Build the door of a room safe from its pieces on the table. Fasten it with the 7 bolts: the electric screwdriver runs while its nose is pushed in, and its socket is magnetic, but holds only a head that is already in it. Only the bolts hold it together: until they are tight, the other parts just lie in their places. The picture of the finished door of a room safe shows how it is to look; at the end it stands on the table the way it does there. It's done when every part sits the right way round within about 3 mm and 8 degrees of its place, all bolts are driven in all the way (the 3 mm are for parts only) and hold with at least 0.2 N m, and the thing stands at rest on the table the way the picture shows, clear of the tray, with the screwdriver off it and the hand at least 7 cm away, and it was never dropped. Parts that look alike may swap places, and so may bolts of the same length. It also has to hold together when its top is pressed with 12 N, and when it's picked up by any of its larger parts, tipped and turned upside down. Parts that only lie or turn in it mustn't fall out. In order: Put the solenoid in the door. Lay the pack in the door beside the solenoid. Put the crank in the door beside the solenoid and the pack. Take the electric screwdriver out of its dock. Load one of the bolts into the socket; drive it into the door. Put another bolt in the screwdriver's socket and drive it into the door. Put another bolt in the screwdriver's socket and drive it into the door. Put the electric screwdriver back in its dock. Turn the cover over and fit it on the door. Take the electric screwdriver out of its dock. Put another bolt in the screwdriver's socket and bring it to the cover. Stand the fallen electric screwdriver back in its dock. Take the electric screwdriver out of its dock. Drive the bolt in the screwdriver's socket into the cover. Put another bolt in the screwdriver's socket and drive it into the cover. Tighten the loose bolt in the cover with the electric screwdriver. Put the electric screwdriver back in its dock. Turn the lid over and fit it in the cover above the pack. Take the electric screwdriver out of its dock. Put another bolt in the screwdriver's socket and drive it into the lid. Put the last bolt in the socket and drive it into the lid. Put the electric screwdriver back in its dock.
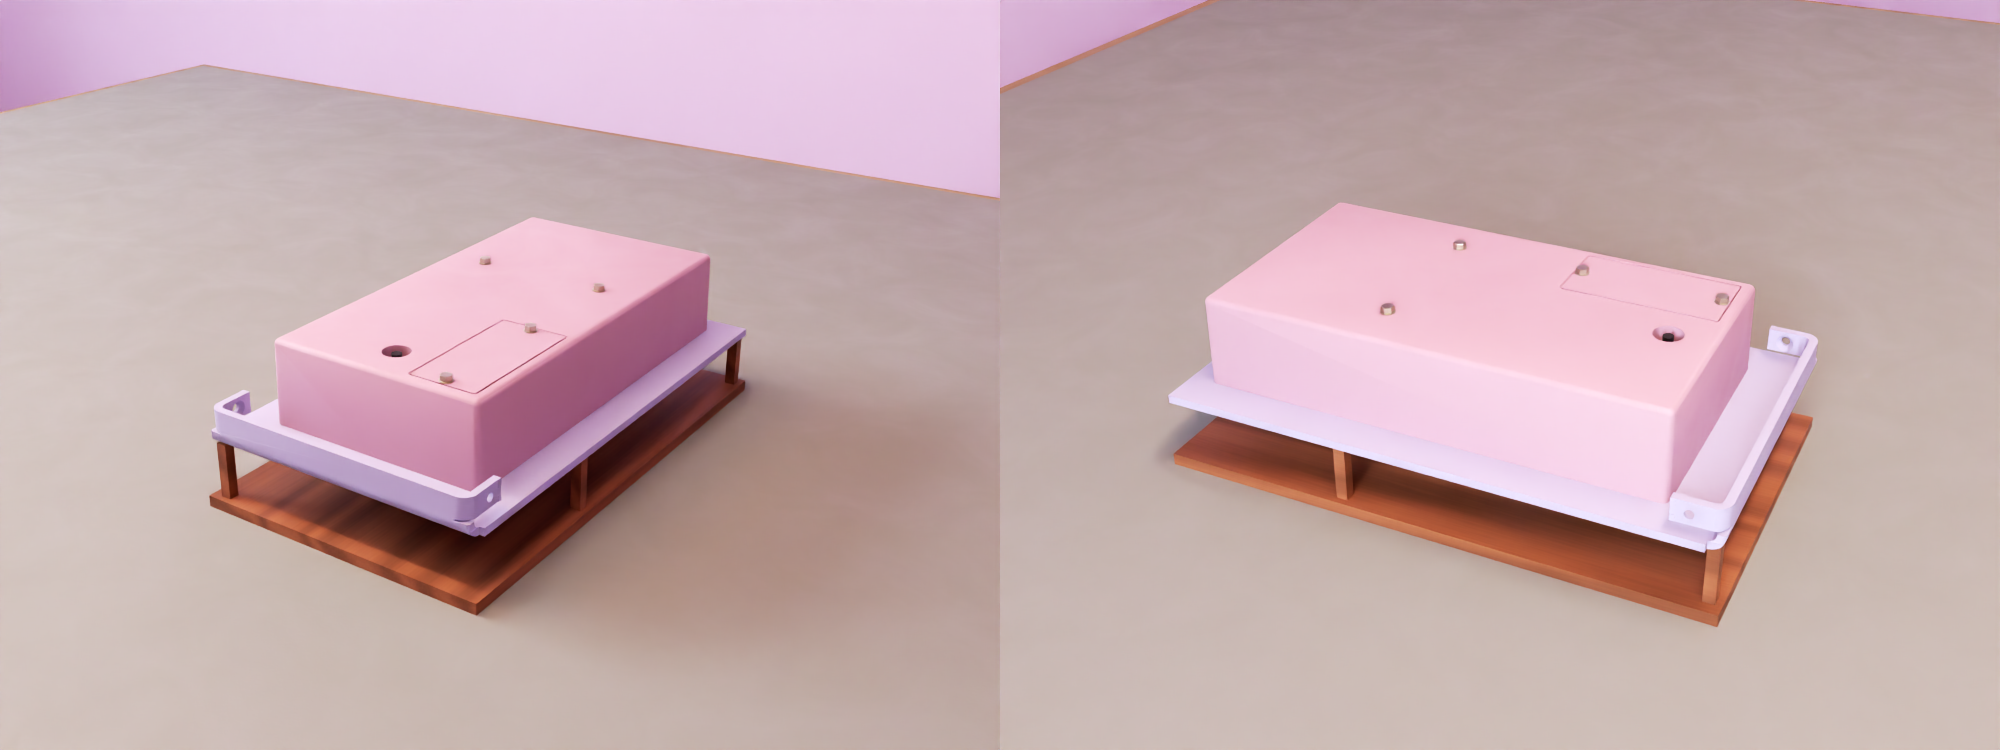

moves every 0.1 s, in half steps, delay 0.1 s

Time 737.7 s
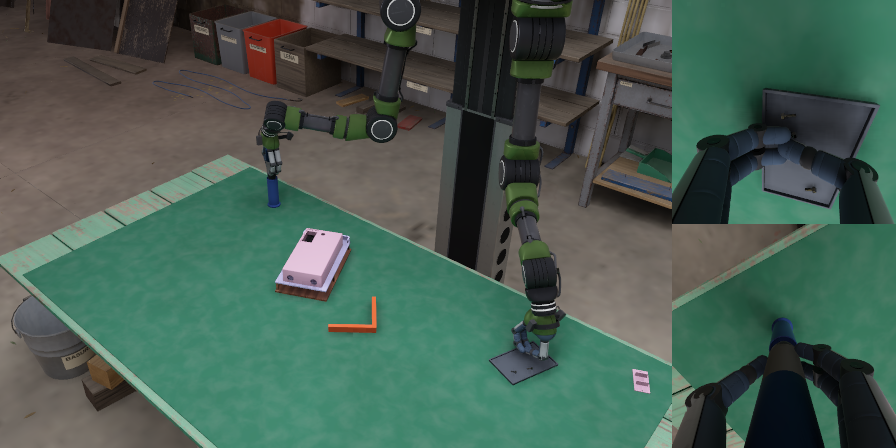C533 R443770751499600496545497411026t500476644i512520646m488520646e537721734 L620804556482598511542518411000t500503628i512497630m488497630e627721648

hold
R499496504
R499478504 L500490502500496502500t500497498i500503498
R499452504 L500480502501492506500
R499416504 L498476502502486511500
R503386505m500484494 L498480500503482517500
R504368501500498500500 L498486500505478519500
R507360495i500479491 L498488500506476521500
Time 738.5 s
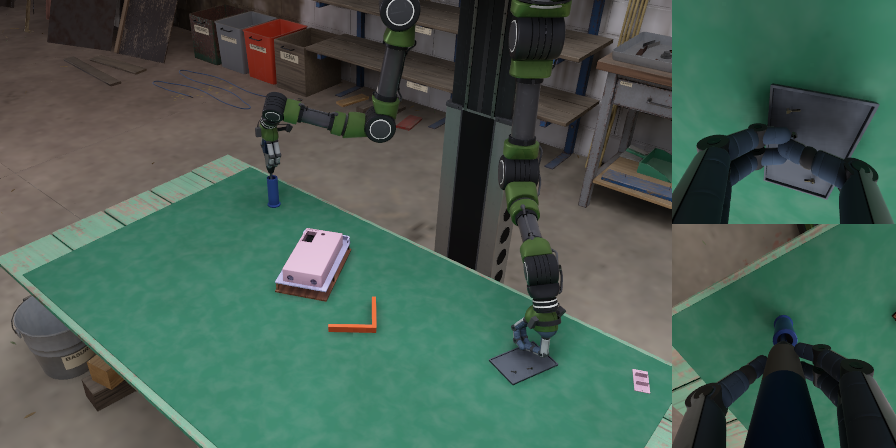C533 R442755752499600497545498411026t500476645i512519646m488519646e535720734 L619801556474596510549523416000t500503628i512497630m488497630e628721648

R520378467496490499500 L496490499506474521500
R538404434492484501500 L496490499506474521500
R556438404490478500500 L494490499506474521500
R565464386488476500500 L494490499506474521500
R568482378488476498500 L494490501506474521500
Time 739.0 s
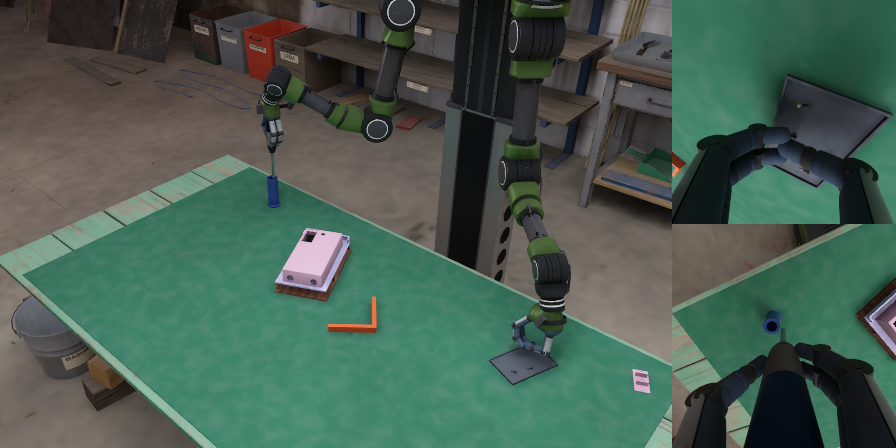C533 R448738742499600493552495415026t500476645i512519646m488519646e536721733 L617799556460591509558532425000t500503628i512497630m488497630e628721648

R569492374486476498500 L492492501508476522500
R569498372486476498500 L491492503508476522500
R571502373486476498500 L491492503508474522500
R571504373486476498500 L492492501509474520500
R571504373486476498500 L491492503509474520500
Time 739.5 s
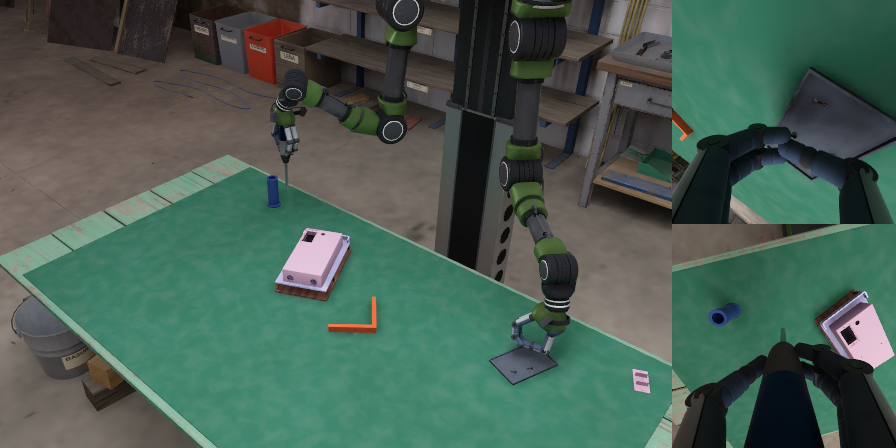C533 R461737717501599485565488425026t500476645i512519646m488519646e545721733 L615797556446584505564545438000t500503628i512497630m488497630e629721647

R571504373487476496500 L492492501509474520500
R569502372487476496500 L492492501509474520500
R569504372487476494500 L491492503511474520500
R567506372487476494500 L491492503511474518500
R565508371487478494500 L491492503511474518500
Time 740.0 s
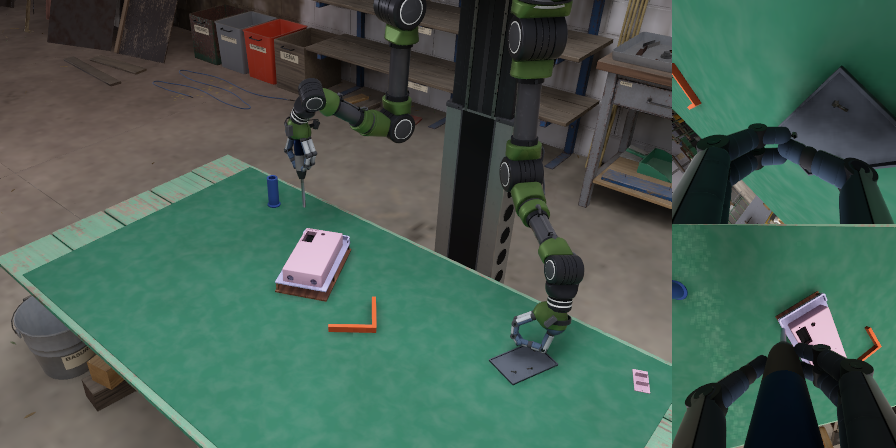C533 R474738692506597478576481437026t500476645i512519646m488519646e548721734 L613796556435576500567557453000t500503628i512497630m488497630e629721647

R565508371487478494500 L491492503511474518500
R567508372487478492500 L491492503511474518500
R570508370487478492500 L489492502511474518500
R572506371487478492500 L489492502511474518500
R572506371487478492500 L489492502511474518500
